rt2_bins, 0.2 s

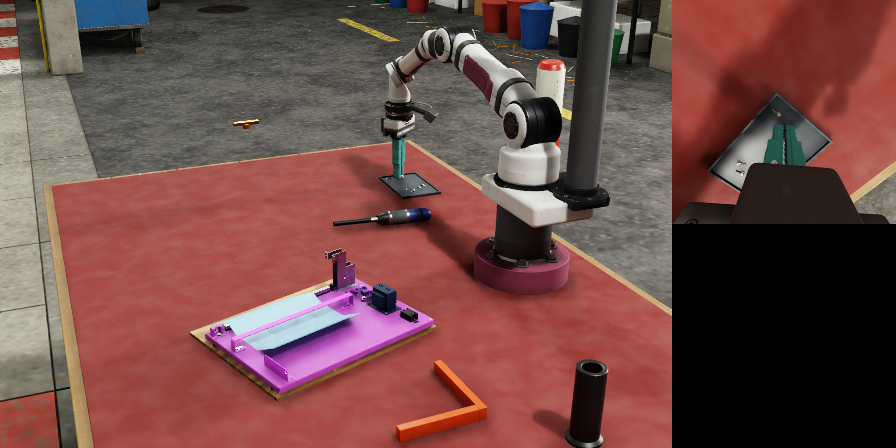R 3 -550 782, 0 0 -100, -81 -58 0, 2. Camera 795 1218 1456, -31 -87 -38, -94 34 -2

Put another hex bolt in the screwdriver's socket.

0 139 135 139 126 127 136 255
